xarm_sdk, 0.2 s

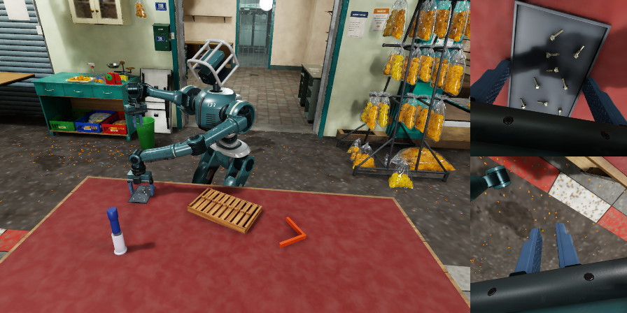R 400 -250 1034, 0 0 -100, 99 -13 0, 20. L 557 1 774, 0 1 -100, -63 78 1, 96. Base. Camera 1109 1148 1625, -65 -60 -47, -69 73 3
right.set_servo_cartesian([400.4, -250.4, 1034.4, 180.0, 0.1, 82.4])
right.set_gripper_position(152)
left.set_servo_cartesian([557.1, 0.7, 774.2, 179.7, 0.1, -140.9])
left.set_gripper_position(740)
base.move(0.0, 0.0, 0.0)

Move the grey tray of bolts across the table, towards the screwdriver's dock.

right.set_servo_cartesian([399.8, -250.3, 1034.7, 179.9, 0.1, 82.4])
left.set_servo_cartesian([557.0, 0.6, 774.8, 179.7, 0.1, -140.9])
left.set_gripper_position(665)
base.move(-0.1, 0.1, 0.0)
